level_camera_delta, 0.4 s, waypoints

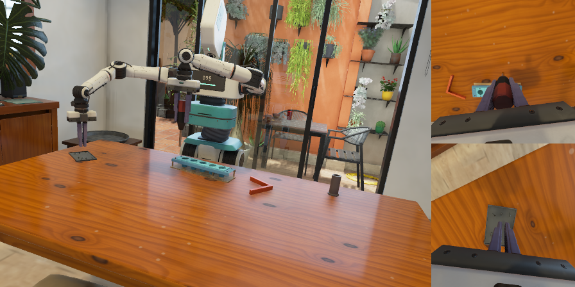R -628 441 1554, 3 100 0, 79 -2 61, 8. L -122 229 1334, 1 100 1, -94 0 33, 34. Base. Camera 500, 2 23 97, 100 -10 0

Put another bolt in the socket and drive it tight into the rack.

R486520502500510503501 L500500500500500500466 B500500500
